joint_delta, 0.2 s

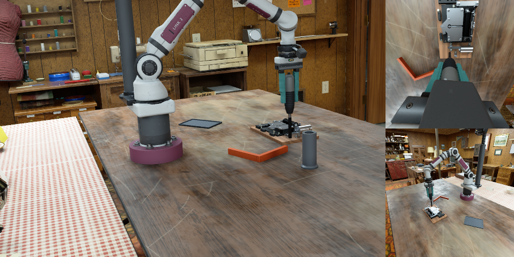R joints 10 35 89 -19 66 -111, 440 -78 145, 0 -1 -100, 99 -10 0, 32. Camera -315 -1402 450, 29 92 -25, 95 -32 -7

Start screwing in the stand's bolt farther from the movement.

R500502501501497501468
